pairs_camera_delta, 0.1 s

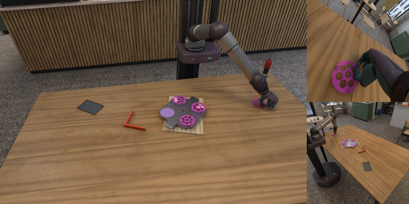R 702 30 1319, 4 78 62, 99 5 -13, 0, tips 17 35 106, 19 55 108, 7 44 66, -10 42 59, -21 41 54. Base. Camera 877, -4 -78 -62

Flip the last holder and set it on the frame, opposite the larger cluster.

position x=-40 y=+5 z=-5 rotation rx=+0.2 ry=+0.0 rz=+0.0 grip=+1 thumb thumb_x=+0 thumb_y=+3 thumb_z=-1 index index_x=+0 index_y=-2 index_z=-1 middle middle_x=+0 middle_y=+0 middle_z=+0 ring ring_x=+0 ring_y=-1 ring_z=+0 little little_x=+0 little_y=+0 little_z=+0 | base forward=+0 left=+0 turn_left=+0.0
